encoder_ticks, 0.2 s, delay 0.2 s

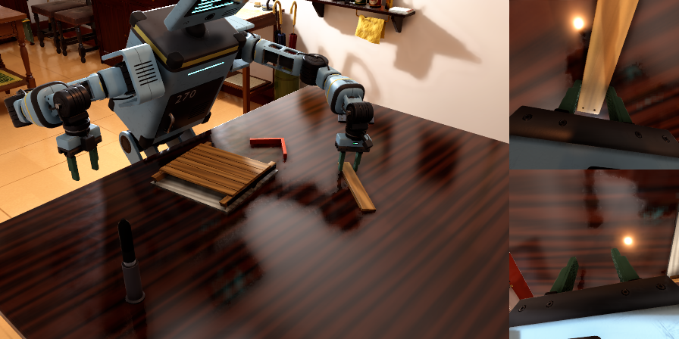R joints -39 70 89 116 92 -110 -3, 281 -572 198, 0 0 -100, -16 99 0, 58. L joints 111 21 -91 50 -88 82 -13, 654 203 18, -7 -7 -100, -66 -75 10, 43. Torso joints 361. Base. Camera 1465 -1186 920, -58 64 -50, 74 67 0
1608,2841,3060,3371,3093,797,2015,58,3308,2281,1008,2611,1045,2979,1901,43,361,0,0,2048

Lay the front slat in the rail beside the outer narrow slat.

1608,2841,3060,3371,3093,797,2014,58,3324,2287,1012,2624,1049,2996,1908,38,361,0,0,2048
